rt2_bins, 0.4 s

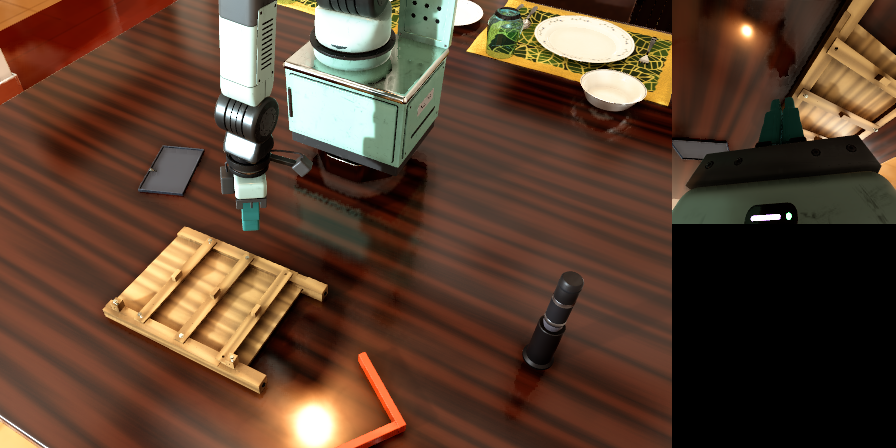R 359 -37 85, 5 -6 -100, 77 64 0, 6. Camera 919 451 813, -61 -34 -71, -49 87 0

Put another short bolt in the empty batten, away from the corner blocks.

0 135 164 125 102 105 209 255
